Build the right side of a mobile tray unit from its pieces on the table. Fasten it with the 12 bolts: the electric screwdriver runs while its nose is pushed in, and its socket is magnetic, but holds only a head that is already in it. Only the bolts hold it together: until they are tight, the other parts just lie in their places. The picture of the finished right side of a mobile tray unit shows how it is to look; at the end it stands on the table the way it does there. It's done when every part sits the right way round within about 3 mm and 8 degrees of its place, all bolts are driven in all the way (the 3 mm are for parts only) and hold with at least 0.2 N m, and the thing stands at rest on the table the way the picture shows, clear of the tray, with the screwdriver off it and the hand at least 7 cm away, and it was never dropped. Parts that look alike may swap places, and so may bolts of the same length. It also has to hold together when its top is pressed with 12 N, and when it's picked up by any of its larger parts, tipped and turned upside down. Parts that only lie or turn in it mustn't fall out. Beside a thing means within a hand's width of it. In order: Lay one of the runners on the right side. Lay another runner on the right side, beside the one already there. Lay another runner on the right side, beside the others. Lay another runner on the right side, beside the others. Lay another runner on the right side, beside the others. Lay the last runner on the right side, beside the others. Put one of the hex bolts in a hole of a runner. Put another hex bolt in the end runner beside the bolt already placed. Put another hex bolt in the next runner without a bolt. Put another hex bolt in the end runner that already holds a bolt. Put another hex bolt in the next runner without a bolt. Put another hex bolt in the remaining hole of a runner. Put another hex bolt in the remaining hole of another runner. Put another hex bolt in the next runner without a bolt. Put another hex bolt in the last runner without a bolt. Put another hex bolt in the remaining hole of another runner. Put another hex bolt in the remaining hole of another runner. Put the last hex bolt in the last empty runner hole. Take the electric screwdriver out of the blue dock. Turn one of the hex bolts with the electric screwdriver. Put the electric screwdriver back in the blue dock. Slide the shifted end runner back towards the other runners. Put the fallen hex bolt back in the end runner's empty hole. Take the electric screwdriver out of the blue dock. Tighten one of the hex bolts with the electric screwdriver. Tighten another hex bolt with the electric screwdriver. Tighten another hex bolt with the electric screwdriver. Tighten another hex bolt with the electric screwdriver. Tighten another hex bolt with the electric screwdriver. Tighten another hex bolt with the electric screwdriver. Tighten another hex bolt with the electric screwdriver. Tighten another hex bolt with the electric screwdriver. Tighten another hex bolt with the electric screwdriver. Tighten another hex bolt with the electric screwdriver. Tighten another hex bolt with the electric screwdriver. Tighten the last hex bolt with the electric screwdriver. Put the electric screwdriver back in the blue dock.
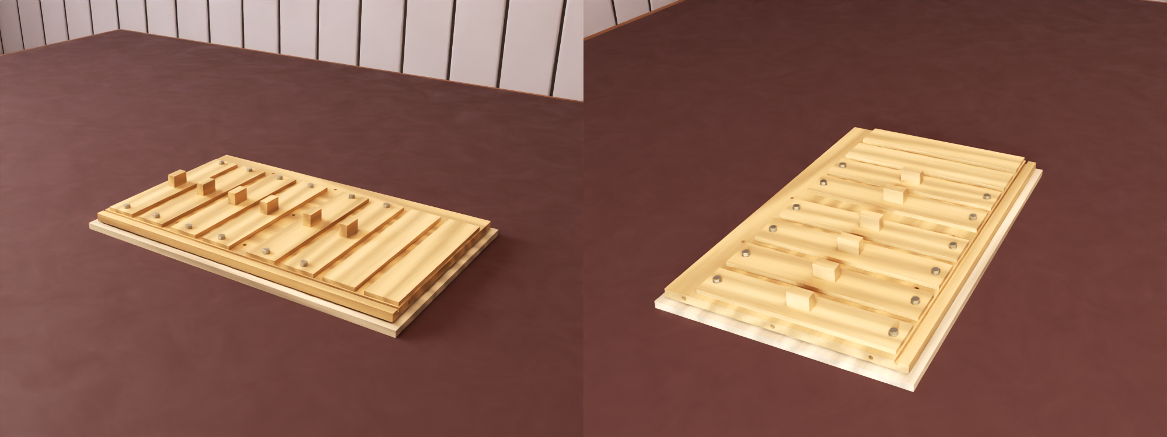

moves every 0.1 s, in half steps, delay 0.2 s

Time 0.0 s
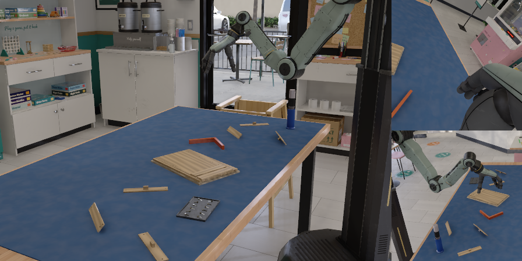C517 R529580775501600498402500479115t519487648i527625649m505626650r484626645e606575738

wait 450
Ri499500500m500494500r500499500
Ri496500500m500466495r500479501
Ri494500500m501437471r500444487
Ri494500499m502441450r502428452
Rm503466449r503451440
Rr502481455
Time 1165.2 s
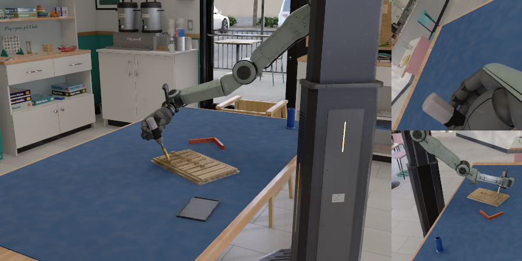C517 R458624663518514403412546490023t516535648i531576650m508579650r486552567e551571697

R518474514498508519500t507539484
R522476518498512523500t508539484
R525482524498514528500
R524490526497512530500
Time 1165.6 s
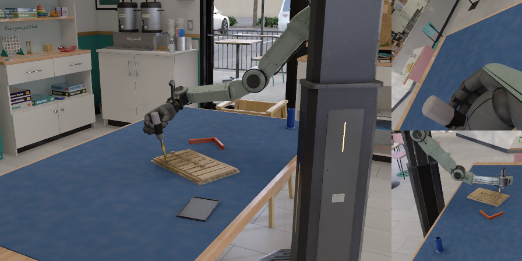C517 R461619665511517402407535496022t514536648i531575650m508579650r486552567e561580695

R521496525498512528500t508539484
R517498521499510521500
R511498513497506512500t509539484
R504498509497502508500
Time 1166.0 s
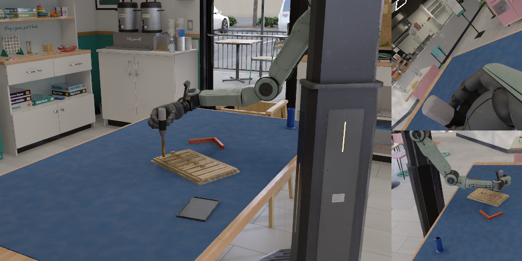C517 R465617671497518402401515505022t514535648i531575650m508579650r486552567e574588693

hold
hold
hold
hold
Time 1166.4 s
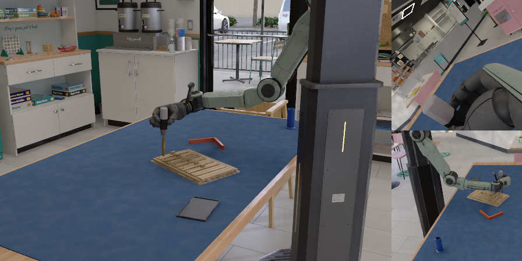C517 R466617672495517402401510507023t515535648i531575650m508579650r486552567e577589693

hold
Ri496481493
hold
Rt509539484
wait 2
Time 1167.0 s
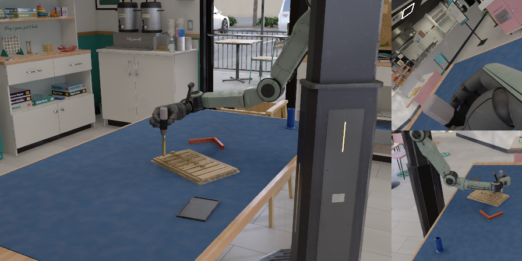C517 R466617672495517402401510507023t515535648i530576650m508579650r486552567e577589693

hold
hold
hold
Rt507539484
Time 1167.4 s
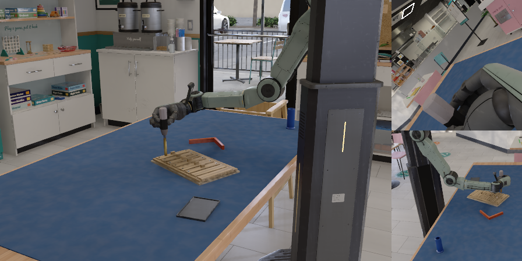C517 R466617672495517402401510507023t517535648i529576650m508578649r486552567e577589693

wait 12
Rt506539484m499481492
hold
hold
Rt507539484
hold
